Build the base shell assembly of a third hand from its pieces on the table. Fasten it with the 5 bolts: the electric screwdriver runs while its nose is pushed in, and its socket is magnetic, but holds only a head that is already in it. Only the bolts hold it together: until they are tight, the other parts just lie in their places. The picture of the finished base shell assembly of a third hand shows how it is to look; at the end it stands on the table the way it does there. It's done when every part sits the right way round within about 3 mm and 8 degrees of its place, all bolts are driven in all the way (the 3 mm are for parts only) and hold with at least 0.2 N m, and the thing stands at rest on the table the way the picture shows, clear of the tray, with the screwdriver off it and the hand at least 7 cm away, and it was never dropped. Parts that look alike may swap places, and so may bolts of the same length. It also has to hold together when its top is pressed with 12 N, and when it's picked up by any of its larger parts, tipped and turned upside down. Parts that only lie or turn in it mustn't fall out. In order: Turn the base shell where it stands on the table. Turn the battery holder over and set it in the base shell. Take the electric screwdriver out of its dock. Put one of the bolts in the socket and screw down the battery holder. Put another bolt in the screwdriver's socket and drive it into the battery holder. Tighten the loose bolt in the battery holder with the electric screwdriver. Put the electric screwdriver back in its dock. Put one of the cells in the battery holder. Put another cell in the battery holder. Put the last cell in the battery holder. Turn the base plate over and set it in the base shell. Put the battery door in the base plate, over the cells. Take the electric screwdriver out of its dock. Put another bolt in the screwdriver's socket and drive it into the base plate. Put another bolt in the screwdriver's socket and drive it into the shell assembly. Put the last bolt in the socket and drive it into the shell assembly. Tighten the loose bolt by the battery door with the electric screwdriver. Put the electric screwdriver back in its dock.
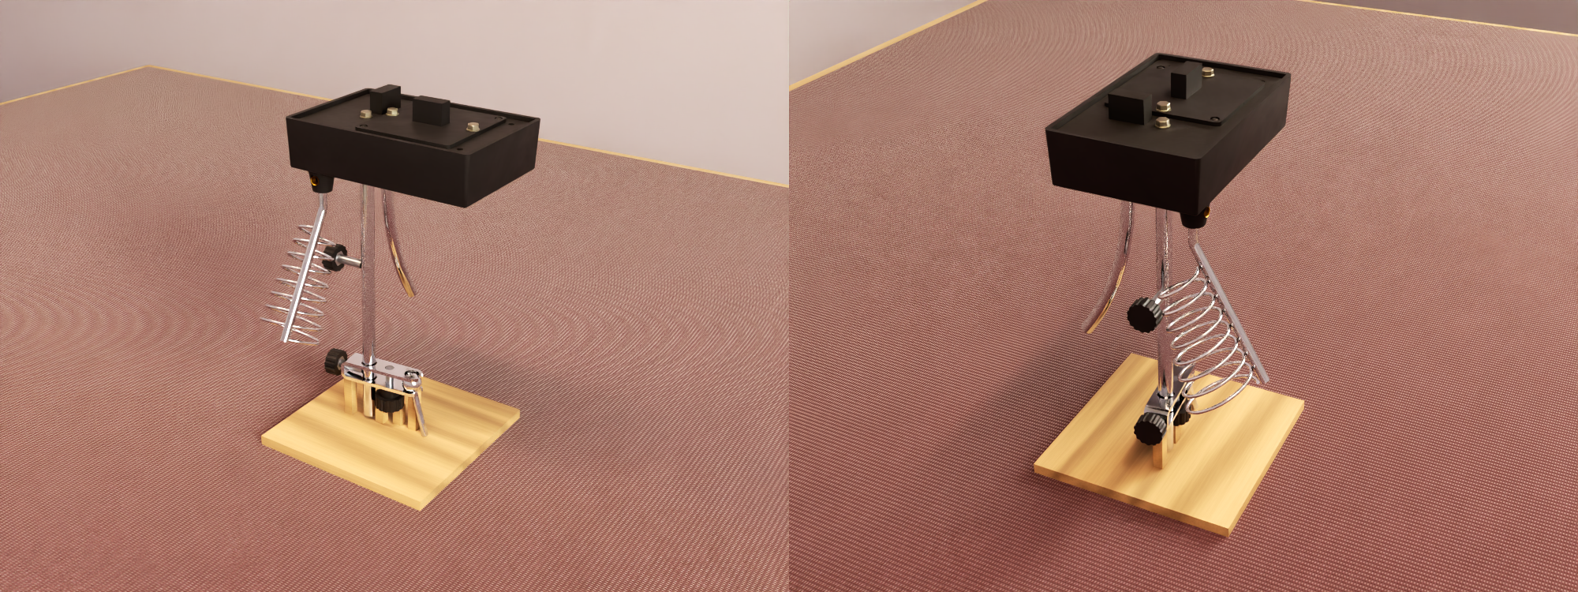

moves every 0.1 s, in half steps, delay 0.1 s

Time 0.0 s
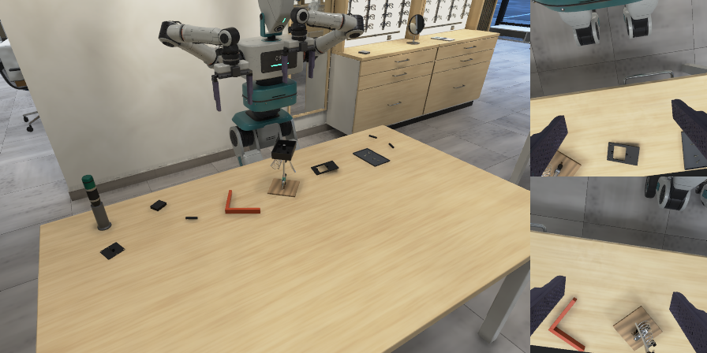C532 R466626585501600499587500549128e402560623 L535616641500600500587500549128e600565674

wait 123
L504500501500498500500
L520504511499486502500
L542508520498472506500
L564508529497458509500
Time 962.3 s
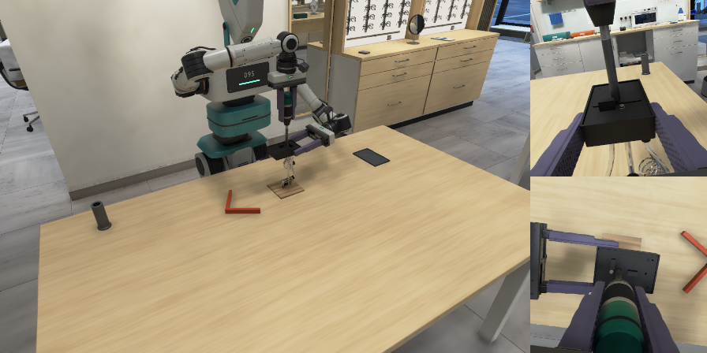C532 R517625542499600501413499451034e446568521 L518655545414517451450499587075e566661650

R500498500499500502500
hold
hold
R501492498
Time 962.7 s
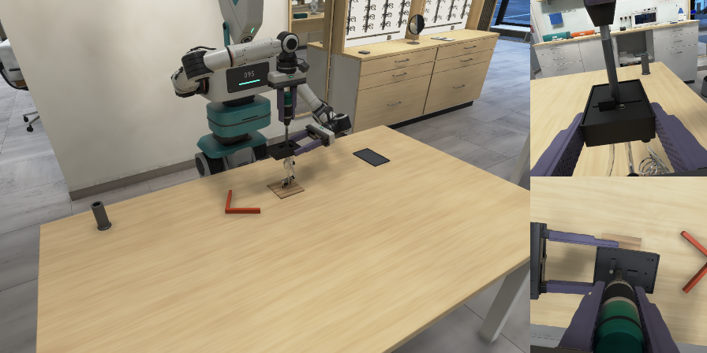C532 R517625542499600501413499451034e446568521 L518655545414517451450499587075e566661650

R501484498
R501476498
R500474500
R500470500
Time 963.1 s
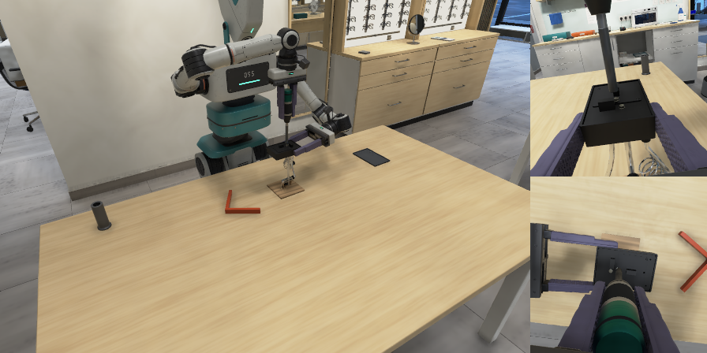C532 R517621542498600500413499451034e447567521 L518655545414517451450499587075e566661650

R502468501
R500478500
R500492500
R500498500
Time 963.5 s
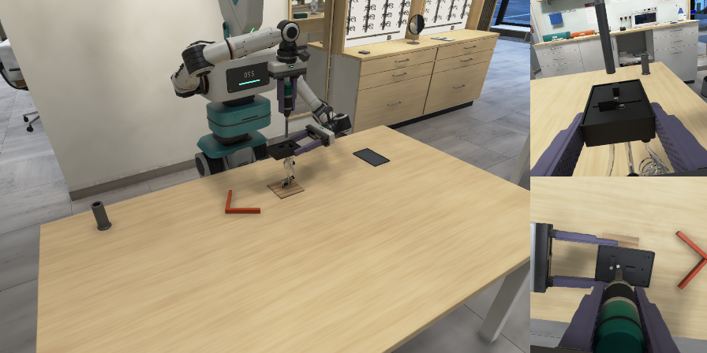C532 R517616542498600500413498451034e447565523 L518655545414517451450499587075e566661650

hold
R500498500
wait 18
L499508502499500497506
hold
L499508502501500498514
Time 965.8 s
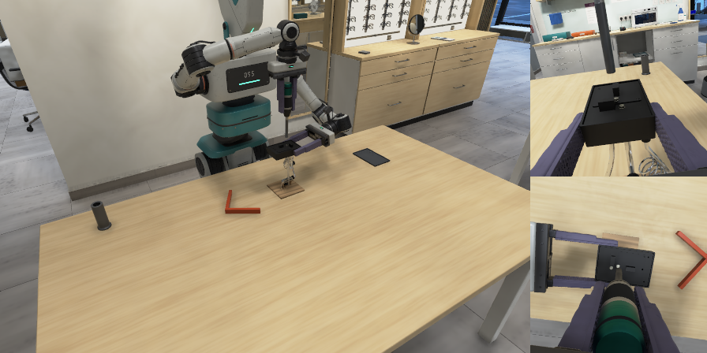C532 R517616542498600500413499451034e447565523 L518655545414517451450500587075e566661650

hold
L500500500498500499488
hold
hold
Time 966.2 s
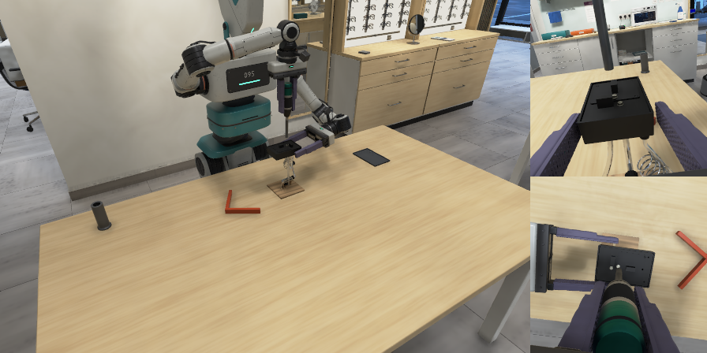C532 R517616542498600500413499451034e447565523 L518656545414518451451500587089e566661650

hold
hold
hold
L500500500500500500507
hold
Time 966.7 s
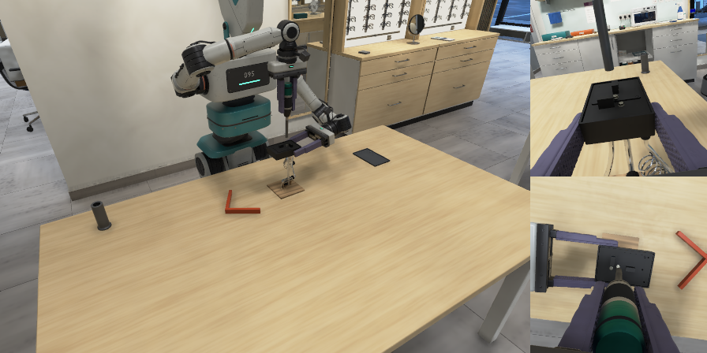C532 R517616542498600500413499451034e447565523 L518656545414518451451500587076e566661650

hold
hold
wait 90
R501498496501498498500 L503500503500500500514
R506496481501492496500 L517494512
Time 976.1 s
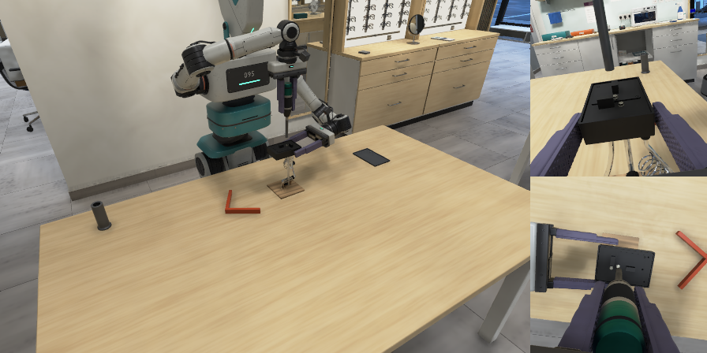C532 R517616542498600500413499451034e447565523 L518656545414518451450500587083e566661650

R509494461504486495500 L537490523
R511496442505478491500 L556492533502500501500
R511500428504470489500 L568500541511498499492
R513510422502468486500 L575514548530494497500
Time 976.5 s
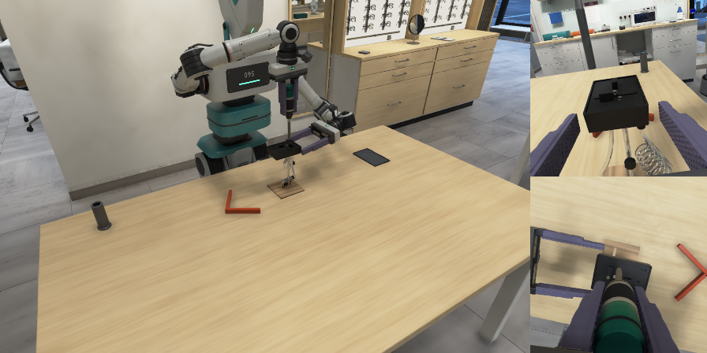C532 R519616534502600503418504442034e445567521 L526654550415518451450499587097e569659654

R517522422502468486500 L577526553549490497483
R519534422502468486500 L579536560562486497500
R519544428501468485500 L580544564567480495490
R517552436501470485500 L580542564568476493500
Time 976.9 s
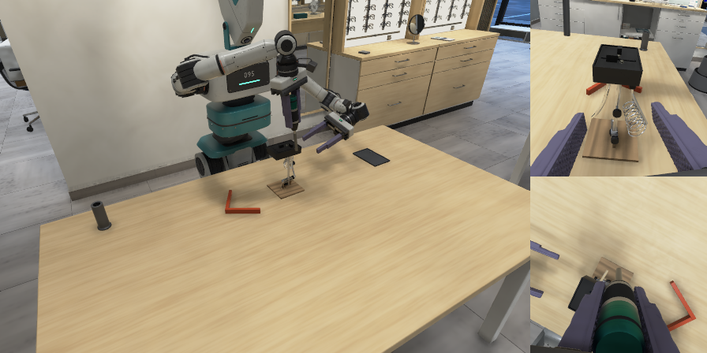C532 R523621517511599508436513424034e442575516 L543659562419536454444472578080e578648664

R513550447500472487500 L581538562566472492491
R509538461499480491500 L586540564564468492500
R504524474498488493500 L587544569562464491490
R502510488499494496500 L587544569561460488500
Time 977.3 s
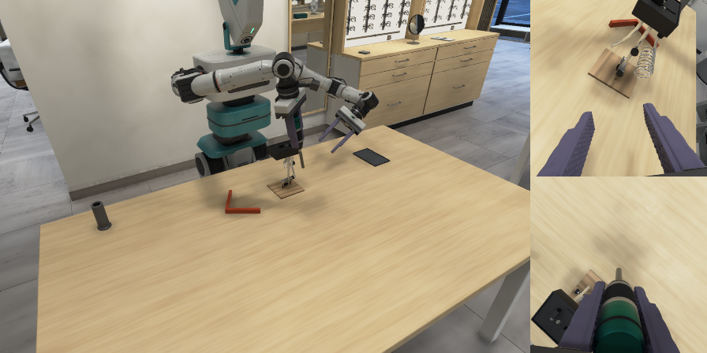C532 R526632504518598511455518413034e440584513 L564670577433564464426443535052e585632673

L586542566557456485491
L584542565554454484500
L586540564550452483490
L590540565547450480500
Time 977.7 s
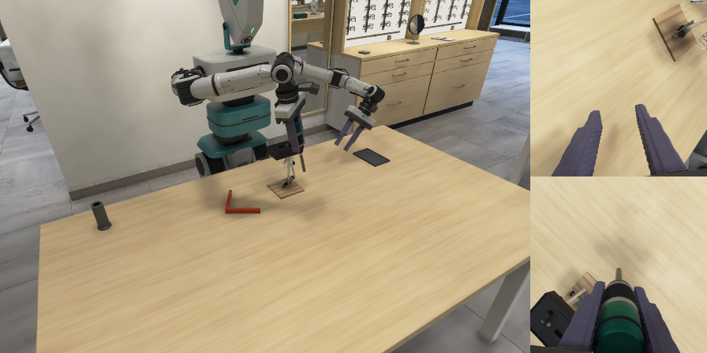C532 R526633503519597511457519412034e440585513 L581678590449582474417445489042e587625677

L590538565545446477491
L586534564542444476500
L585530562536444474491
L584532559532446473500
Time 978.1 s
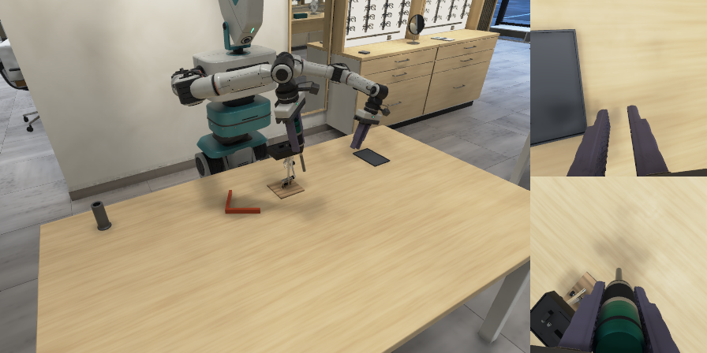C532 R526633503519598511457519412034e440585513 L601687604471595488425470441023e587620680

L575532554526450473496
L558524542518460477500
L537512529511474485500
L516506514505488491500
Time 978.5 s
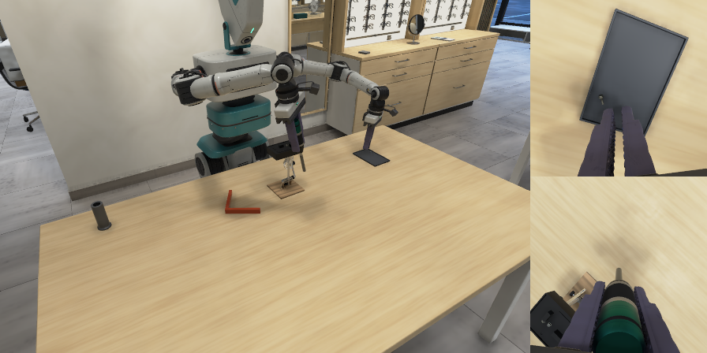C532 R526633503519598511457519412034e440585513 L617693615492600500450496414010e587618682

hold
hold
hold
hold
